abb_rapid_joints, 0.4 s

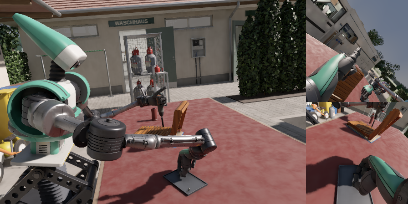R joints 87 44 -91 64 127 -78 -70, 528 -208 5, -31 2 -95, 6 100 0, 0, tips 18 36 106, 19 58 108, 6 44 74, -10 40 66, -21 39 59. L joints 19 37 5 101 123 -50 10, 541 203 226, -1 -100 4, -98 1 -18, 0, tips 65 -95 79, 22 -35 70, 5 -40 75, -11 -35 73, -28 -42 74. Torso joints 181. Base. Camera 361 -936 481, 11 97 -22, 99 -14 -9
T_ROB_R: MoveAbsJ [87.0,43.8,-91.4,63.9,127.4,-77.5,-69.9], vmax, fine, tool0;
T_ROB_R: g_MoveTo 0.0;
T_ROB_R: Set_thumb [17.8,36.0,106.2];
T_ROB_R: Set_index [18.9,57.5,107.8];
T_ROB_R: Set_middle [6.0,43.6,74.0];
T_ROB_R: Set_ring [-9.6,39.7,66.2];
T_ROB_R: Set_little [-20.8,39.4,59.2];
T_ROB_L: MoveAbsJ [18.5,36.7,4.5,101.1,123.1,-50.4,10.5], vmax, fine, tool0;
T_ROB_L: g_MoveTo 0.0;
T_ROB_L: Set_thumb [65.2,-95.3,79.5];
T_ROB_L: Set_index [22.0,-34.9,70.1];
T_ROB_L: Set_middle [4.7,-39.8,74.9];
T_ROB_L: Set_ring [-10.9,-35.2,73.0];
T_ROB_L: Set_little [-27.6,-42.2,74.1];
Set_torso [181.4];
Set_base [0.0,0.0,0.0];

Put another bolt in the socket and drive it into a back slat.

T_ROB_R: MoveAbsJ [87.0,43.7,-91.4,63.7,127.4,-77.6,-69.9], vmax, fine, tool0;
T_ROB_R: Set_thumb [17.9,36.7,106.2];
T_ROB_R: Set_index [18.9,56.7,107.8];
T_ROB_R: Set_middle [5.7,43.9,74.0];
T_ROB_R: Set_ring [-9.6,40.2,65.7];
T_ROB_R: Set_little [-20.6,39.5,59.3];
T_ROB_L: MoveAbsJ [18.4,36.6,4.2,100.4,122.8,-50.8,10.0], vmax, fine, tool0;
T_ROB_L: g_MoveTo 0.2;
T_ROB_L: Set_thumb [64.9,-95.8,79.3];
T_ROB_L: Set_index [22.0,-36.6,65.9];
T_ROB_L: Set_middle [4.7,-39.9,71.0];
T_ROB_L: Set_ring [-11.2,-36.1,68.8];
T_ROB_L: Set_little [-27.5,-41.8,72.4];
